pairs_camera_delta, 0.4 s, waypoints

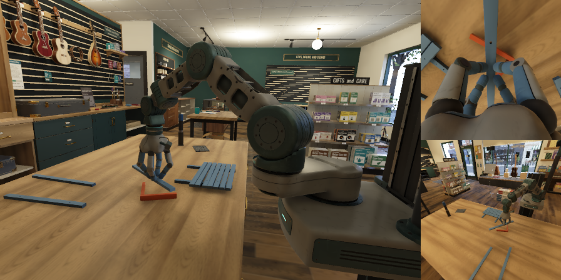R -209 132 842, -3 98 22, -100 -4 4, 22, tips 0 -20 156, 20 0 157, 0 20 156, -20 0 156. Base. Camera 398, 4 -98 -21

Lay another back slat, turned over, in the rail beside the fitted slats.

position x=+43 y=-22 z=+101 rotation rx=-0.8 ry=+27.9 rz=+6.1 grip=-15 thumb thumb_x=+0 thumb_y=+12 thumb_z=-6 index index_x=-20 index_y=+0 index_z=-11 middle middle_x=+0 middle_y=-17 middle_z=-9 ring ring_x=+17 ring_y=+0 ring_z=-9
